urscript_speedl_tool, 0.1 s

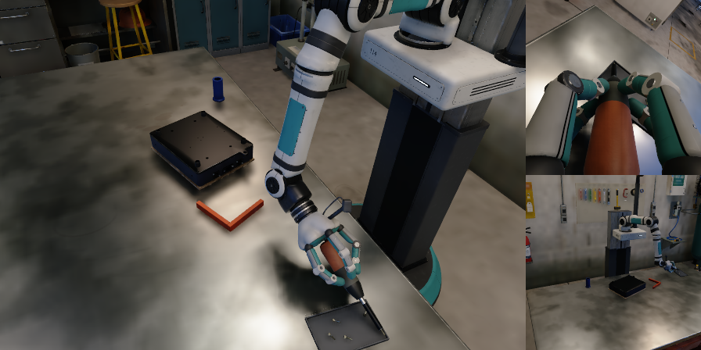R 198 707 497, 54 41 -74, -83 40 -39, 31, tips 0 -22 146, 21 -6 146, 13 19 146, -14 20 145, -23 -6 146. Base. Camera 773, 2 65 76, 100 -2 0

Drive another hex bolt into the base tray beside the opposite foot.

speedl(in_tool([-0.002, 0.009, -0.047, 0.03, 0.05, 1.03]), a=5)
rq_move(230)
set_thumb([0.000, 0.000, 0.000])
set_index([0.000, 0.000, 0.000])
set_middle([0.000, 0.000, 0.000])
set_ring([0.000, 0.000, 0.000])
set_little([0.008, 0.009, -0.019])
set_base([0.000, 0.000, 0.00])
